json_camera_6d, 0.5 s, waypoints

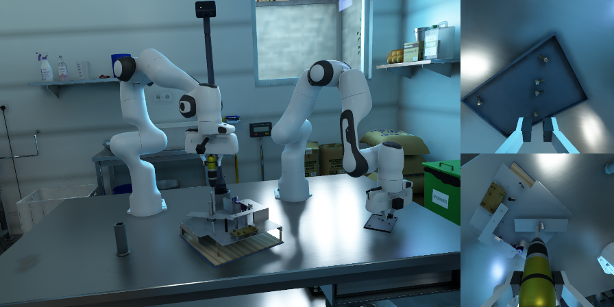R -68 33 1253, 4 98 19, -94 -3 33, 34. L 612 241 1309, 6 98 21, 93 -13 35, 13. Camera 572, -6 -98 -20
{"right": {"position": [-0.068, 0.033, 1.253], "rotation": [-0.331, 0.188, -0.925, -0.943, -0.027, 0.332], "gripper": 0.034}, "left": {"position": [0.612, 0.241, 1.309], "rotation": [-0.372, -0.173, 0.912, 0.927, -0.127, 0.354], "gripper": 0.013}}

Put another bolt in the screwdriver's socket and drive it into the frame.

{"right": {"position": [-0.069, 0.040, 1.255], "rotation": [-0.331, 0.188, -0.925, -0.943, -0.027, 0.332], "gripper": 0.024}, "left": {"position": [0.612, 0.256, 1.310], "rotation": [-0.310, -0.180, 0.933, 0.949, -0.117, 0.293], "gripper": 0.013}}
